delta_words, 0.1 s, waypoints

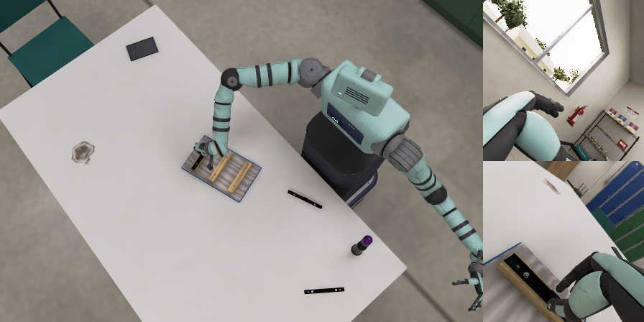R -263 1864 721, -3 100 1, -84 -4 54, 5, tips 13 27 104, 13 52 106, 5 36 62. L 740 1743 96, -90 -11 -42, -43 13 90, 81, tips 13 10 103, 18 -89 104, 4 -90 105. Base. Camera 1909, -4 94 34, 100 5 0

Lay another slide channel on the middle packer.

R left 1 up 39 open 3t500497500i500502500m500500499 L up 1 away 1 tipaway 1t499501501i499499500m500500500 B500501500
